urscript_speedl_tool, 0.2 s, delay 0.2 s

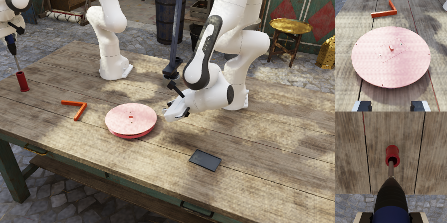R -766 561 1339, 0 100 0, -39 0 -92, 37. L 13 691 974, -80 48 36, 41 0 91, 40. Camera 1603, 1 59 81, 100 -2 0

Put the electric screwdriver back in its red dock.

speedl(in_tool([-0.001, -0.004, 0.139, 0.00, 0.00, 0.00]), a=5) # right
rq_move(253) # right
speedl(in_tool([0.000, 0.000, 0.000, 0.00, 0.00, 0.00]), a=5) # left
rq_move(128) # left
